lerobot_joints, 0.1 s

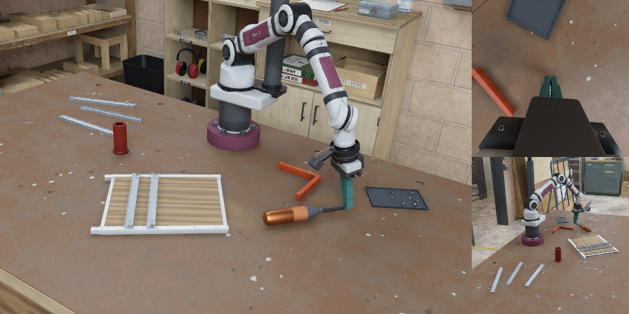R joints -61 54 80 5 53 -107, 192 455 33, -18 15 -97, 64 77 0, 2. Camera 1260 739 690, -77 -44 -46, -52 85 6
{"j1.pos": -60.7, "j2.pos": 53.9, "j3.pos": 80.2, "j4.pos": 4.7, "j5.pos": 52.7, "j6.pos": -106.9, "grip.pos": 2}

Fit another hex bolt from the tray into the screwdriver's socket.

{"j1.pos": -60.4, "j2.pos": 54.3, "j3.pos": 79.0, "j4.pos": 4.3, "j5.pos": 53.4, "j6.pos": -106.3, "grip.pos": 0}
